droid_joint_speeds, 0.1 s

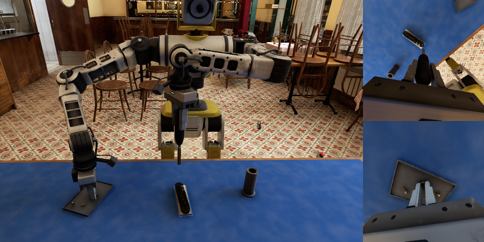R joints 51 61 -76 86 -107 68 -81, 425 -370 15, 0 1 -100, 96 29 0, 10. L joints 89 2 -82 89 89 -97 -152, 379 -75 263, 0 0 -100, -86 -50 0, 31. Torso joints 441. Base. Camera 1024 -98 588, -90 4 -44, 4 100 2

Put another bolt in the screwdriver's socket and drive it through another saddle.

[-0.01, 0.02, 0.00, 0.05, -0.05, -0.03, 0.05, 0.94, 0.00, 0.00, 0.00, 0.00, 0.00, 0.00, 0.00, 1.00, 0.000, 0.000, 0.000, 0.00]
